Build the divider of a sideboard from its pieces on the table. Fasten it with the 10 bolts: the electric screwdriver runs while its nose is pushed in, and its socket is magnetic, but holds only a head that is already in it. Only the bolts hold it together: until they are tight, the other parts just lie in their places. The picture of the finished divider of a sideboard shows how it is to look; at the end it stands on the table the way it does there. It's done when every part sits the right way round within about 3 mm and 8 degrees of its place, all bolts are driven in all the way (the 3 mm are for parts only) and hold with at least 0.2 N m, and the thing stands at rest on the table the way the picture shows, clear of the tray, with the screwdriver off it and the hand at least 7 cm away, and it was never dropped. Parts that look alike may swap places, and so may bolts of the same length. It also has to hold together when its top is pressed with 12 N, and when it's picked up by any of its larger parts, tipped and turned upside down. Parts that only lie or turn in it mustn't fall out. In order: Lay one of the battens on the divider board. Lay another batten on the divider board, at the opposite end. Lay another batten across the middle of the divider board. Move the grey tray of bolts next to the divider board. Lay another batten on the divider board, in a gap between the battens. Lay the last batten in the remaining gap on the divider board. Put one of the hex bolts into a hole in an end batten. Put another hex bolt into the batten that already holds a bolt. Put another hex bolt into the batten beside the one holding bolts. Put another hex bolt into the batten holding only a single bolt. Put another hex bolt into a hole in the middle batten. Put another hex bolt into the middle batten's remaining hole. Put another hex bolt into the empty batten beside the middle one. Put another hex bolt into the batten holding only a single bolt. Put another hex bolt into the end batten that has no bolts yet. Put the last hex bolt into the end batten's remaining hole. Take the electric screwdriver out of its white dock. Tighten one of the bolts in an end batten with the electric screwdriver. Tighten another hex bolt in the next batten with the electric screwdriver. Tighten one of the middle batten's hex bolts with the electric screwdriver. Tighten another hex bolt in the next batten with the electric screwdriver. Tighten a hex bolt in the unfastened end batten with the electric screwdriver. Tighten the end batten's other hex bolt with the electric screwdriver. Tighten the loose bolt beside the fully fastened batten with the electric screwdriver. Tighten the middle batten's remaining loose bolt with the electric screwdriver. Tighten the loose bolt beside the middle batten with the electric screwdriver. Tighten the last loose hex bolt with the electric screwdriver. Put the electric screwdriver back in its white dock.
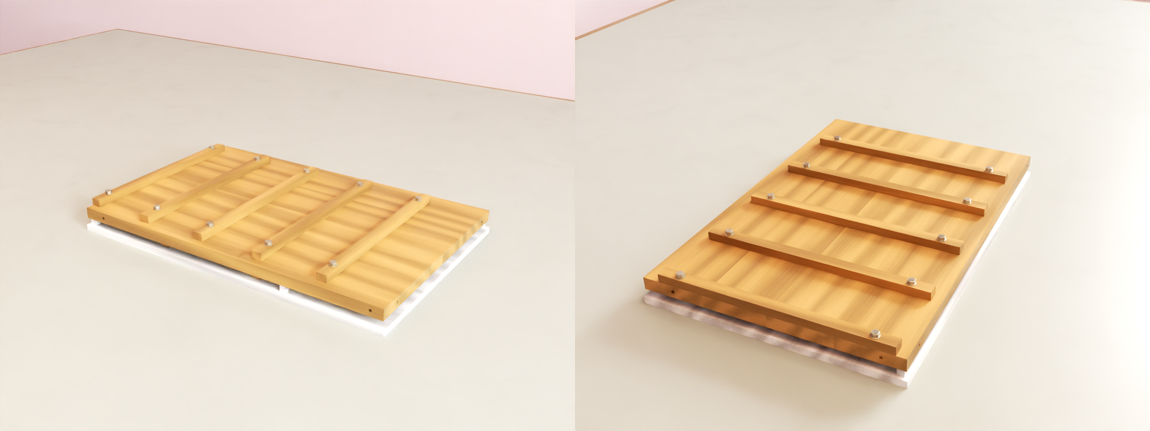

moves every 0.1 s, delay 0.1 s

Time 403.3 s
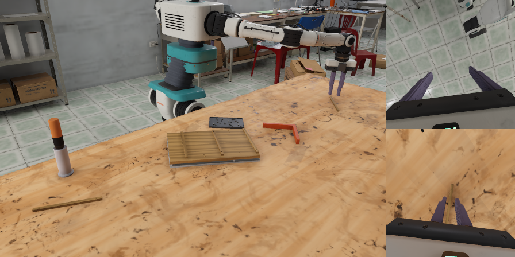C527 R677637614501600500598499481028e606562590 L517633780500600500409501458116e446547793

hold
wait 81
R500502500
R499505501
R500510501
R500513501501500500500
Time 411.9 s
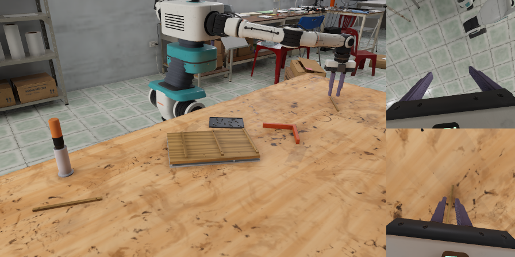C527 R677639614501600500598499481028e606562590 L517633779500600500409501458116e446547793

R500513501
R500511500
R500508500
R500505500
hold
